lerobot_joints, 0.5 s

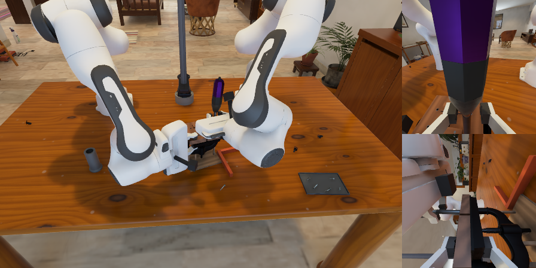R joints 4 46 18 107 72 85 -59, 497 28 133, -52 86 -1, 0 -1 -100, 34. L joints -8 38 25 104 34 108 30, 449 107 207, -90 -41 -13, -40 91 -9, 30. Camera 1118 3 669, -78 6 -63, 7 100 1
{"right_j1.pos": 4.3, "right_j2.pos": 45.8, "right_j3.pos": 18.3, "right_j4.pos": 106.9, "right_j5.pos": 71.5, "right_j6.pos": 85.0, "right_j7.pos": -58.9, "right_grip.pos": 42, "left_j1.pos": -8.0, "left_j2.pos": 38.2, "left_j3.pos": 25.1, "left_j4.pos": 104.2, "left_j5.pos": 34.4, "left_j6.pos": 107.8, "left_j7.pos": 29.6, "left_grip.pos": 38}

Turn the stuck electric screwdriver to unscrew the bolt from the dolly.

{"right_j1.pos": 4.3, "right_j2.pos": 45.8, "right_j3.pos": 18.4, "right_j4.pos": 107.0, "right_j5.pos": 71.6, "right_j6.pos": 85.1, "right_j7.pos": -59.0, "right_grip.pos": 0, "left_j1.pos": -7.7, "left_j2.pos": 39.1, "left_j3.pos": 25.2, "left_j4.pos": 103.1, "left_j5.pos": 33.5, "left_j6.pos": 108.8, "left_j7.pos": 29.6, "left_grip.pos": 0}
